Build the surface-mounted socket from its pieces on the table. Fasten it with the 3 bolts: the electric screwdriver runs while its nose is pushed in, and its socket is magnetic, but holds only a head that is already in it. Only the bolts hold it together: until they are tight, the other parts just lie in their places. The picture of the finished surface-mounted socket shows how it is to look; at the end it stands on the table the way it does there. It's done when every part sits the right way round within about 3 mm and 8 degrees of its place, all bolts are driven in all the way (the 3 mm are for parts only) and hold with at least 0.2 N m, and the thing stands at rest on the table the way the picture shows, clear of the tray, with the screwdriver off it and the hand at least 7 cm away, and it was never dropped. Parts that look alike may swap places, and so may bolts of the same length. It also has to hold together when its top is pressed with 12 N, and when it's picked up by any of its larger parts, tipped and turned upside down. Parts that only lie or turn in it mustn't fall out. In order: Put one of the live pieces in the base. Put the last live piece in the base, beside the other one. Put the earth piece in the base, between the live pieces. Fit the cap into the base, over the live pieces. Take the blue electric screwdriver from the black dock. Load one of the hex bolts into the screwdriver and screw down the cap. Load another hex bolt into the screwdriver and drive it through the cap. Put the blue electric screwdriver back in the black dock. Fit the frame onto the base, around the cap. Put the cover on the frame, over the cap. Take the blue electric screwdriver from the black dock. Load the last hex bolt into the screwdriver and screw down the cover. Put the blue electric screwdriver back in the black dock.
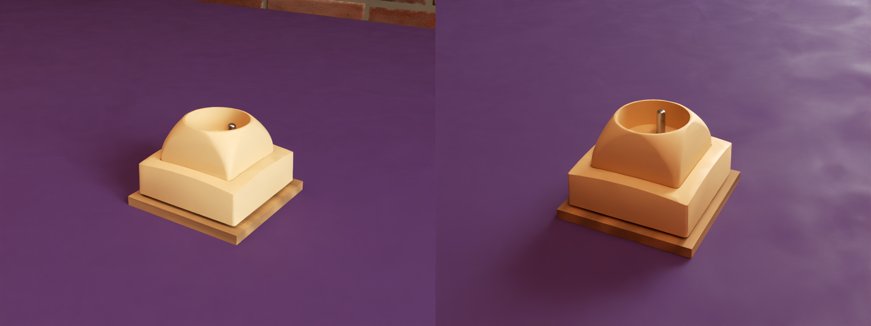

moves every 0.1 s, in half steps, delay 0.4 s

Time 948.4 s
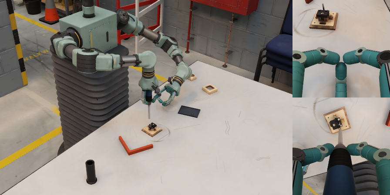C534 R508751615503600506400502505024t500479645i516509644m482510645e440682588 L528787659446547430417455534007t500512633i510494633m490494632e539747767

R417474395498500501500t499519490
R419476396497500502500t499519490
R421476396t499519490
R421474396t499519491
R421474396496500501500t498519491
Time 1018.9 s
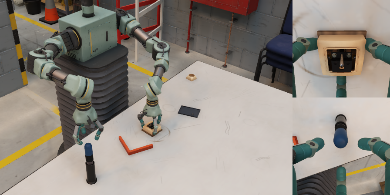C534 R445737529500600501400500505061t500461647i533519646m467519647e393678577 L514795618501600500403501523073t500546646i540478646m464479646e524718686

hold
hold
L500500503
hold
hold
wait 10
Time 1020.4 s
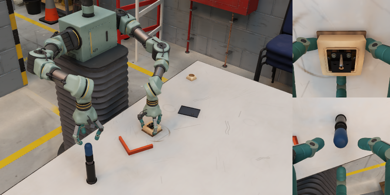C534 R445737529500600501400500505061t500461647i533519646m467519647e393678577 L514795618501600500403501523073t500546646i540478646m464479646e524718686

hold
hold
hold
hold
hold
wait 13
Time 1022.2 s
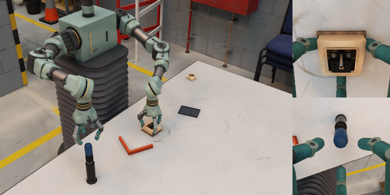C534 R445737529500600501400500505061t500461647i533519646m467519647e393678577 L514795618501600500403501523073t500546646i540478646m464479646e524718686

hold
hold
hold
hold
hold
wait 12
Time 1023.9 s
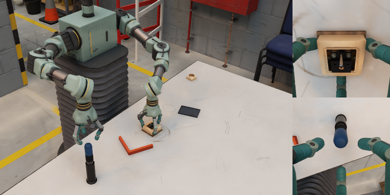C534 R445737529500600501400500505061t500461647i533519646m467519647e393678577 L514795618501600500403501523073t500546646i540478646m464479646e524718686

hold
hold
hold
Lt500490499i490510498m505504499
Lt500497500i497503500m502501500
Lt500501500i501500500m499500500
Lt500502500i502499500m498499500
Lt500503500i503499500m497498500
Lt500504500i504498500m496498500
Lt500507500i506496500m492495500
Lt500504500i504497500
Lm494496501
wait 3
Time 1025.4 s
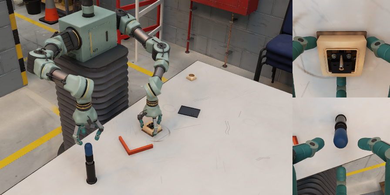C534 R445737529500600501400500505061t500461647i533519646m467519647e393678577 L514795618501600500403501523084t500552647i545475647m459477646e524719686

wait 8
L498494504
L499486506
L499470506
L501456504
L500444503
L500440503
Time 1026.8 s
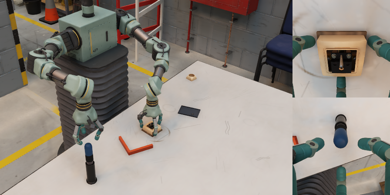C534 R445737529500600501400500505061t500461647i533519646m467519647e393678577 L514795618501600500403501523093t500554647i547473647m453473647e524718686

L500446503
L501462504
L500478503
hold
hold
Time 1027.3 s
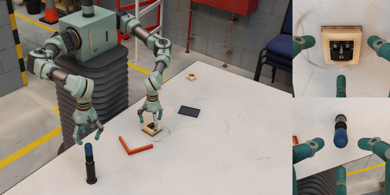C534 R445737529500600501400500505061t500461647i533519646m467519647e393678577 L514786618501600500403501524093t500554647i547473647m453473647e526712687

hold
hold
hold
hold
hold
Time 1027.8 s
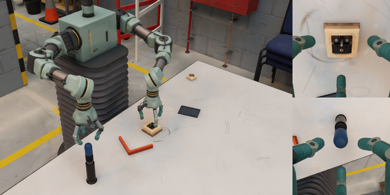C534 R445737529500600501400500505061t500461647i533519646m467519647e393678577 L514782618501600500403501523093t500554647i547473647m453473647e527709687

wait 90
L502494509500498500500
L506486518500496500500
L516480536500488500500
L528474559500476500500
L540476583500458500500t500497500i497502500m503502500
L549482604498440501500t500493500i492505500m508505500e567506592
L554490615498428501500t500488499i485508498m515508498
L557496621498422501500t500501500i501499500m499500500
L558498622500420500500t500504500i505497500m496497500
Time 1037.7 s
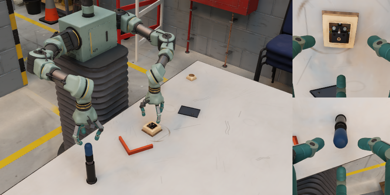C534 R445737529500600501400500505061t500461647i533519646m467519647e393678577 L517779625502600500401502514093t500554647i547473647m453473647e531707691

L556498624501418502500
L556498624501418502500t500501500i503498500m497498500e538522620
L556500624501418502500
L558500622500418500500t500499500i499500500m500501500
L558498622500418500500
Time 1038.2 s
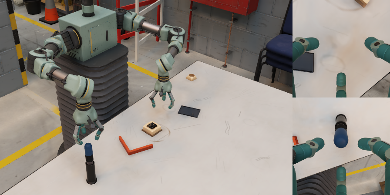C534 R445737529500600501400500505061t500461647i533519646m467519647e393677577 L529777650501600499409501459084t500551646i543475646m457475647e546709715

L558498622500418500500t500498500i497502500m503502500
L558500622500418500500t500494500i492505500m508504500
L558500622500418500500t500489499i487508498m513507498
L557498621500418500500t500501500i501500500m499499500
L555498622500418503500t500503500m496498500
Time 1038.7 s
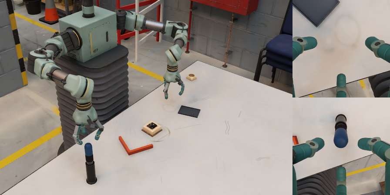C534 R445737529500600501400500505061t500461647i533519646m467519647e393678577 L542777677501600500451500413086t500551646i544474646m456475647e553713743

L557498621500418503500i507496501
L557496621500418500500t500501500
L557496621500418500500
L557496621500418500500t500499500i499500500m501500500
L557496621500420500500
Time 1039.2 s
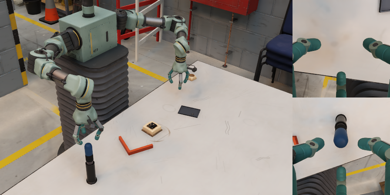C534 R445737529500600501400500505061t500461647i533519646m467519647e393678577 L555777703500600500512500401078t500548646i540477646m460477646e551714771

L558498620501420502500t500498500i497502500m503502500
L557502618500422500500t500493499i491505499m508505499
L552510612502428499500t500489499i487508498m513508498
L546524601502440499500t500501500i501499500m499499500
L537538583500458500500
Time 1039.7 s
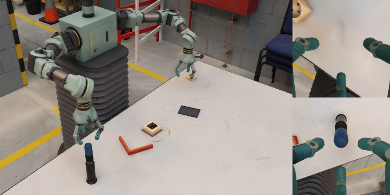C534 R445737529500600500400500505061t500461647i533519646m467519647e393678577 L568777730500600499568500427079t500547646i541476646m459476646e543712794

L527550557500474500500
L514550535
L505540516
L501526507
hold
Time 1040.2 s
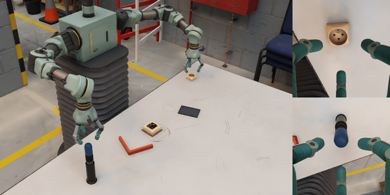C534 R445737529500600500400500505061t500461647i533519646m467519647e393678577 L579782752499600499594500466072t500545646i537478646m463478646e535709805

hold
hold
hold
hold
hold
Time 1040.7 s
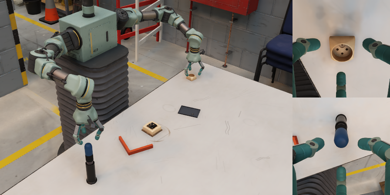C534 R446737529500600500400500505061t500461647i533519646m467519647e394678577 L580790755500600500595500469076t500546646i539477646m461477646e535712806

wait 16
L499500498
L498504497500498500500
L496512495
L495520497
L496526498
L497528500
L498524501
L500518500
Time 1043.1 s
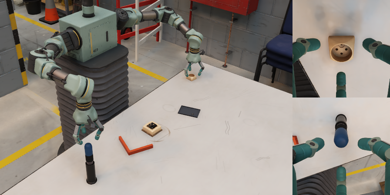C534 R445737529500600500400500505061t500461647i533519646m467519647e393678577 L580791754500600500595500469076t500546646i539477646m461477646e535712805

L498510501502498499500
hold
hold
hold
hold
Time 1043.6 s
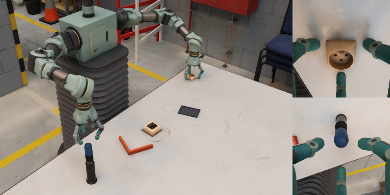C534 R445737529500600500400500505061t500461647i533519646m467519647e393678577 L580796754500600500595500469076t500546646i539477646m461477646e536714804

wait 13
Lt500495500i496503500m504503500
hold
hold
hold
Lt500495499i493504499m507504499
Lt500490498i488507497m512507497
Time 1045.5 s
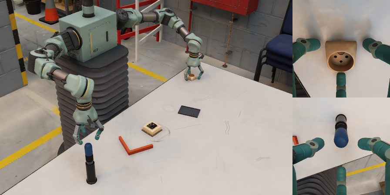C534 R445737529500600500400500505061t500461647i533519646m467519647e393678577 L580797754500600501595500470075t500546646i539477646m461477646e536715804

Lt500492499i490505498m510505498
Lt500490498i489506497m511506497
Lt500500501i500501501m500500501
Lt500496500i494504499m505503500
Lt500492499i489507497m510506498
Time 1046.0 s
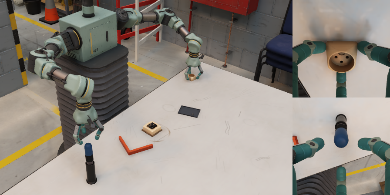C534 R445737529500600500400500505061t500461647i533519646m467519647e393678577 L580797754500600501595500470054t500537645i530483645m471483645e536715804

Lt500490497i487508495m512507496
Li487508496
Li488508496
hold
Lt500491498
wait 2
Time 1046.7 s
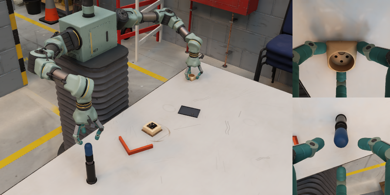C534 R445737529500600500400500505061t500461647i533519646m467519647e393678577 L580797754500600501595500470051t500535646i529483646m473484645e536715804

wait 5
Li489509496
hold
hold
L498494501
L498490501
L500482500i488508496
L500474500m510505497
L498470501
L498474501
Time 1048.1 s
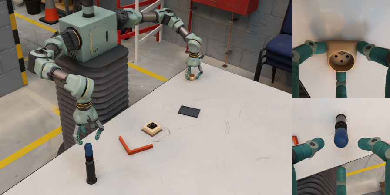C534 R445737529500600500400500505061t500461647i533519646m467519647e394678577 L580797754500600501595500470051t500536646i529484646m473485645e536715804

L498482501
Lm510506497
hold
hold
hold
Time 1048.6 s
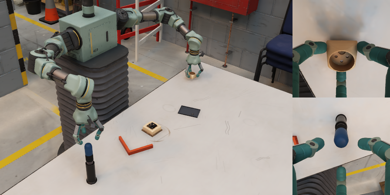C534 R445737529500600500400500505061t500461647i533519646m467519647e393678577 L580793754500600501595500470051t500536646i529484646m473484645e535713805

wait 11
Li489508496
hold
hold
hold
hold
Lm509506496
hold
hold
Lm509506497
hold
hold
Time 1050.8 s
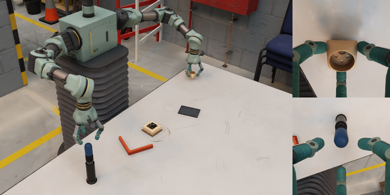C534 R445737529500600500400500505061t500461647i533519646m467519647e393678577 L580792754500600501595500470051t500536646i529484646m473485645e535713805

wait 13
Lt500490497
Lm509505497
hold
hold
hold
Lm508506497
hold
hold
hold
hold
hold
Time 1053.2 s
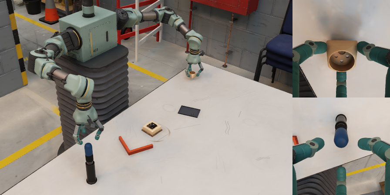C534 R445737529500600500400500505061t500461647i533519646m467519647e393678577 L580792754500600501595500470051t500536646i529484646m473485645e535713805

Li488509496
hold
hold
Lm508505497
hold
hold
hold
Lm508504498
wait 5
Lt501489497
hold
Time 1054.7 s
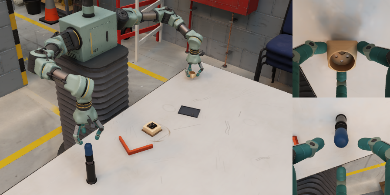C534 R445737529500600500400500505061t500461647i533519646m467519647e393678577 L580792754500600501595500470051t500536646i529484646m472485646e535713805

hold
hold
hold
Lm508505497
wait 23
L497490500
L496476495
L494452492
L490426487
L486410475
L478410462
L469426441i489510496
L457450419
L451472401498498501500
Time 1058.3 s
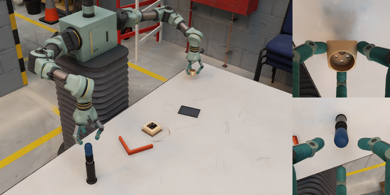C534 R446737529500600500400500505061t500461647i533519646m467519647e393678577 L579785753500600501595500470051t500536646i529484646m472485645e535711806

L445488391
L441494386
L438496386500498500500
L438496386
L440496384500498500500
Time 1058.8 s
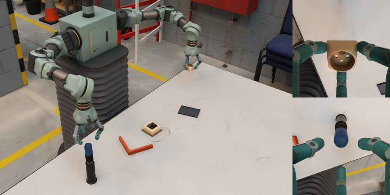C534 R445737529500600500400500505061t500461647i533519646m467519647e394678577 L572771739500600500595500470051t500536646i529484646m473485645e539709801

L442498383500498500500
L442498383
L442498383497496500500
L440498384
L440498384
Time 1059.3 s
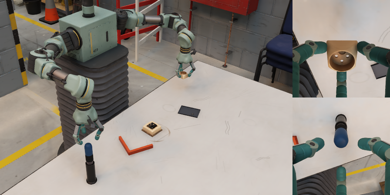C534 R445737529500600500400500505061t500461647i533519646m467519647e393678577 L560770713500600500596500472051t500536646i529484646m473485645e547715782

L440498384500498500500
L441498386
L441498386500498500500
L442498388i489509496
L443496385497498500500e474490376
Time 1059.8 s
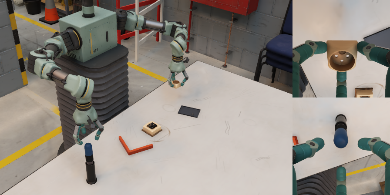C534 R445737529500600500400500505061t500461647i533519646m467519647e393678577 L547770687500600500597500474051t500536646i529484646m473485645e552719757

L444496386497496500500
L441494386
L441496386
L441496386499498498500e445482381
L444500389
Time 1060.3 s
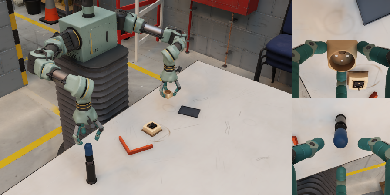C534 R445737529500600500400500505061t500461647i533519646m467519647e393678577 L534771661500600500597500475051t500536646i529484646m473485645e549720729

L445504394499498498500
L451518409
L460536427497498500500
L473552453
L486562475e465528472
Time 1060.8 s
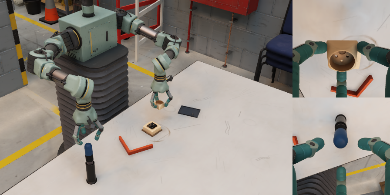C534 R445737529500600501400500505061t500461647i533519646m467519647e393678577 L521770634501600500597499477051t500536646i529484646m473485645e538716703

L494554492
L499538498
L497520502
hold
hold
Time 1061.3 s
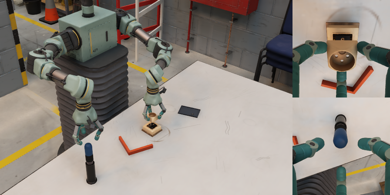C534 R445737529500600501400500505061t500461647i533519646m467519647e393678577 L513779619501600500598499479051t500536646i529484646m473485645e526719689

hold
hold
L500498503
hold
hold
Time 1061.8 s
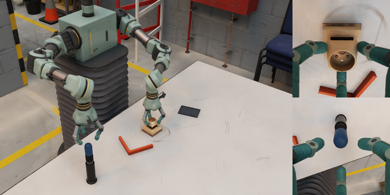C534 R445737529500600501400500505061t500461647i533519646m467519647e393677577 L513785618501600499598499479051t500536646i529484646m473485645e525722689

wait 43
L501498504502500499500
L502498506
L502500506
L501502504
L498504504
L498506504
L498506504
L500506503
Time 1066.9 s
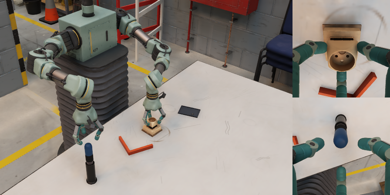C534 R445737529500600501400500505061t500461647i533519646m467519647e393677577 L514785619501600500598499478051t500536646i529484646m473485645e525722688

L500506503
L500506503
L500506503
L500506503
hold
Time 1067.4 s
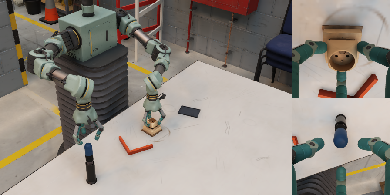C534 R445737529500600501400500505061t500461647i533519646m467519647e393677577 L514787619501600500598499479051t500536646i529484646m473485645e524723688

hold
hold
hold
hold
hold
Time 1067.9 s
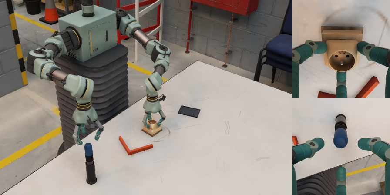C534 R445737529500600501400500505061t500461647i533519646m467519647e393677577 L514789619501600500598499478051t500536646i529484646m473485645e524724688

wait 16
Li488509496
hold
hold
hold
hold
Lm508504498
hold
hold
hold
hold
hold
hold
hold
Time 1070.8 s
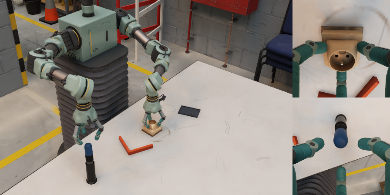C534 R445737529500600501400500505061t500461647i533519646m467519647e393677577 L514789619501600500598499478051t500536646i529484646m473485646e524724688

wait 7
Li489509496
hold
hold
hold
hold
hold
hold
L500498503499502498500
L500500503m507505498
hold
hold
L498498504498498501500
hold
L500498503
L500500503500498500500
L500500503500500500500
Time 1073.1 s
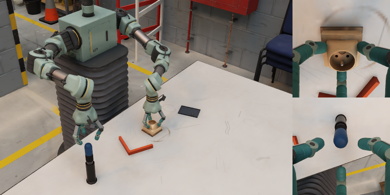C534 R445737529500600501400500505061t500461647i533519646m467519647e393677577 L514789619502600500597498478051t500536646i529484646m473485646e524724689

L500500503500504500500
L500500503500506500500t501489497i490508497m508504497
Lt501489497
Lm508504498
hold
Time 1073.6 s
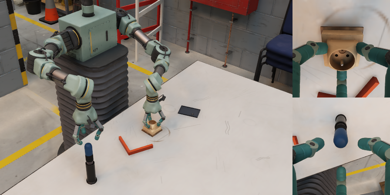C534 R445737529500600500400500505061t500461647i533519646m467519647e393677577 L514789619501600499598498479046t500533645i527485645m475487645e524725689

L499502506500498500500i489509496
Lt500494499i493506498m504502499
Lt500499500i499501500m501500500
Lt500501500i501499500m499499500
Lt500502500i503499500m498499500
Lt500504500i504498500m495497500
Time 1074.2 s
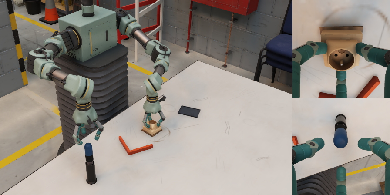C534 R445737529500600501400500505061t500461647i533519646m467519647e393677577 L514789618501600500597499477045t500532645i527484646m476487645e524724688

Li503498500m494497500
Li503498500m495497500
hold
Lt500506501i506497500m493495501
L498494501t500507501m493496501
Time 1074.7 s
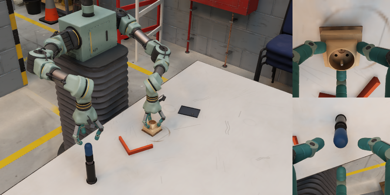C534 R445737529500600501400500505061t500461647i533519646m467519647e393677577 L514790619502600500597498477051t500535646i530483646m474485645e524724689

Lm494496501
L500494503
hold
hold
L500496503
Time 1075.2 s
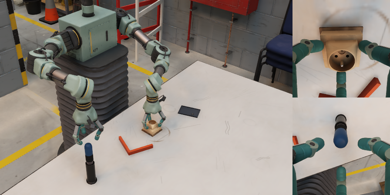C534 R445737529500600501400500505061t500461647i533519646m467519647e393677577 L514790619501600500597499477066t500541646i536480646m465480646e524725689

hold
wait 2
L500492503
L500486503
L500472503
L500458503
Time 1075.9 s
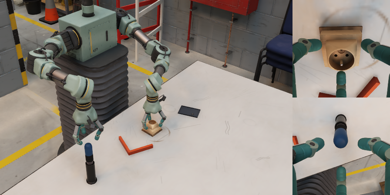C534 R445737529500600501400500505061t500461647i533519646m467519647e393677577 L514789619501600500597499477071t500544646i537479646m463478647e524724689

L500454503
L498458504
L498470504
hold
hold
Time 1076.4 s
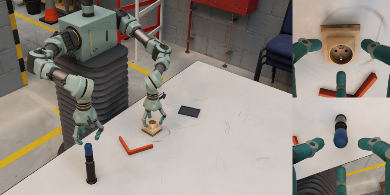C534 R445737529500600501400500505061t500461647i533519646m467519647e393677577 L514785618501600500597498477071t500544646i537479646m463478647e525722689

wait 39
Lt500497500i498501500m502501500
L500498503t500494499i493504499m508504499
L500498503500498500500t500485497i482510496m518511495
L500500503t500476493i471517489m529517488
L500502503498496501500t500472490i468519484m532519484
